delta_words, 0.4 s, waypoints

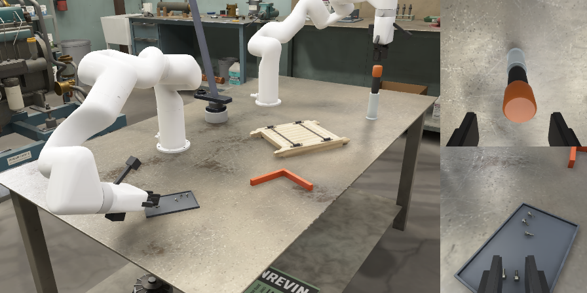R -212 550 948, 57 43 70, 78 1 -63, 20. L 638 325 1650, 0 100 0, -64 0 -77, 62. Camera 596, -1 39 92, 100 3 0

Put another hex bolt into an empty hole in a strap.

R right 2 down 8 near 2 close 9
